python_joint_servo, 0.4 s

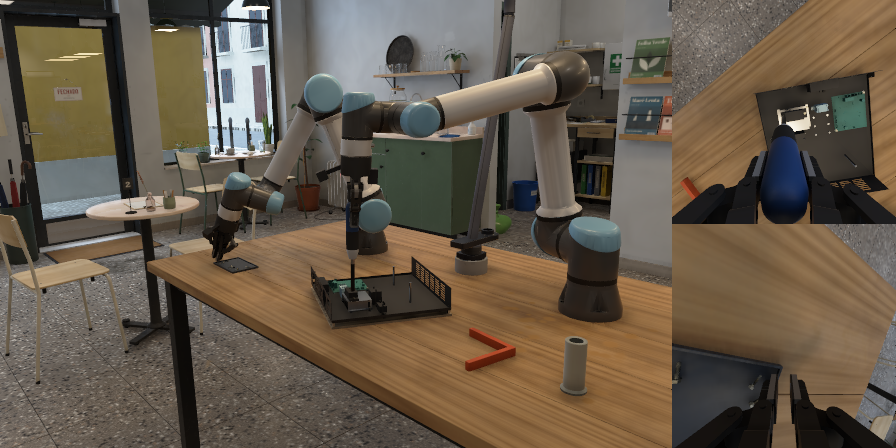R joints -34 21 129 170 105 -55, 536 -653 39, 14 -40 -91, 29 -86 42, 12. L joints 27 10 92 105 89 -10, 508 36 264, 5 -4 -100, -61 -79 0, 32. Camera 1423 1109 567, -61 -76 -22, -78 63 -3
right.servo_j([-0.592, 0.361, 2.246, 2.960, 1.827, -0.967])
right.gripper.move(0.012)
left.servo_j([0.473, 0.182, 1.602, 1.841, 1.557, -0.181])
left.gripper.move(0.032)

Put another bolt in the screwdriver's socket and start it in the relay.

right.servo_j([-0.589, 0.373, 2.252, 2.977, 1.830, -0.963])
left.servo_j([0.541, 0.156, 1.611, 1.934, 1.523, -0.109])
left.gripper.move(0.000)
